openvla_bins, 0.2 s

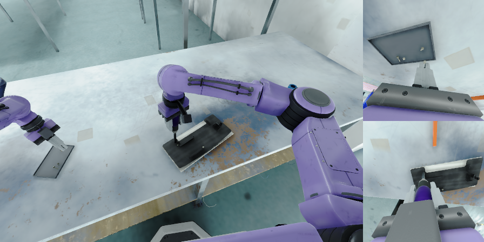R -27 11 609, -2 60 80, 79 -48 38, 37. L -501 109 675, 34 72 61, 49 -68 54, 2. Base. Camera 643, 0 -62 -78

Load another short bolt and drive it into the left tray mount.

127 130 131 128 128 128 2 128 128 128 128 128 128 14 128 128 128
